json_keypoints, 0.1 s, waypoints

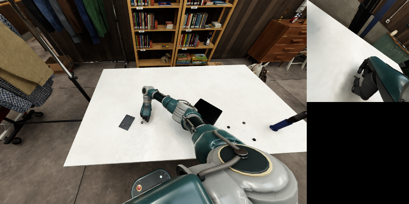R 496 -140 4, -6 3 -100, -86 51 7, 8, tips 18 30 107, 18 62 108, 6 44 72, -10 41 64, -22 40 58. Base. Head -22 52. Camera 124 -31 714, 57 -23 -79, -38 -93 0
{"arm": {"points": [503.3, -144.6, 123.9, 507.8, -147.5, 3.2, 484.2, -133.4, 5.2], "thumb": [17.8, 30.0, 106.7], "index": [17.9, 61.6, 107.6], "middle": [6.4, 43.7, 71.9], "ring": [-9.9, 41.2, 64.4], "little": [-21.8, 40.1, 58.2]}, "base": [0.0, 0.0, 0.000], "head": [-0.386, 0.909]}

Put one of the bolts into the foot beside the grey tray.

{"arm": {"points": [502.0, -145.8, 129.2, 505.1, -148.4, 8.6, 485.4, -132.6, 10.4], "thumb": [17.8, 33.0, 106.7], "index": [17.9, 61.4, 107.5], "middle": [6.4, 43.7, 73.4], "ring": [-9.9, 40.2, 65.4], "little": [-20.8, 39.1, 59.2]}, "base": [0.1, 0.3, 0.000], "head": [-0.401, 0.909]}
